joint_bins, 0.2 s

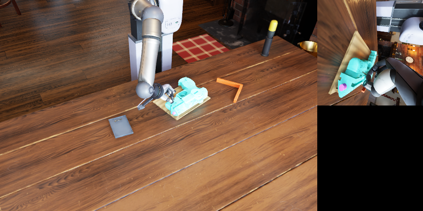R joints 112 13 -24 73 56 -93 144, 487 -216 65, 40 60 -69, -83 56 1, 0, tips 15 34 89, 16 45 91, 6 38 53, -8 37 47. Torso joints 705. Base. Camera 1269 -761 884, -64 38 -67, 50 86 1

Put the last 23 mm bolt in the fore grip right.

127 128 128 128 128 128 128 0 128 128 128 128 128 128 128 128 128 128 128 128 128 128 128 128
